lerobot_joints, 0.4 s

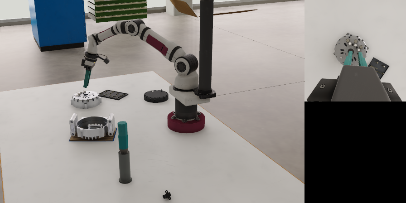R joints 57 58 57 -8 62 -50, 351 -476 860, 23 -11 -97, -47 -88 -1, 19. Camera 748 1583 1561, -32 -87 -36, -93 36 -2
{"j1.pos": 56.6, "j2.pos": 57.8, "j3.pos": 56.8, "j4.pos": -7.7, "j5.pos": 62.2, "j6.pos": -50.2, "grip.pos": 23}

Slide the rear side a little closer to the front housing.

{"j1.pos": 57.1, "j2.pos": 58.5, "j3.pos": 55.4, "j4.pos": -7.9, "j5.pos": 62.2, "j6.pos": -49.3, "grip.pos": 23}
